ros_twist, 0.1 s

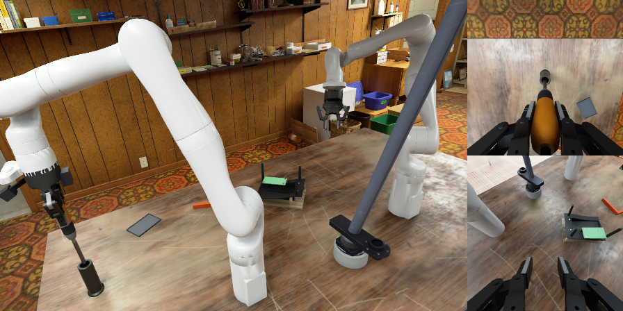R 388 -283 261, -44 44 -78, 71 71 0, 40. L 301 732 289, 0 0 -100, 100 0 0, 30. Camera -446 567 708, 82 -37 -44, -45 -89 -9

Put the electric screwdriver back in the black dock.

right_twist: {linear: {x: 0.000, y: 0.000, z: 0.000}, angular: {x: 0.00, y: 0.00, z: 0.00}}
right_gripper: {position: 0.040}
left_twist: {linear: {x: 0.001, y: -0.001, z: -0.092}, angular: {x: 0.00, y: 0.00, z: 0.00}}
left_gripper: {position: 0.000}
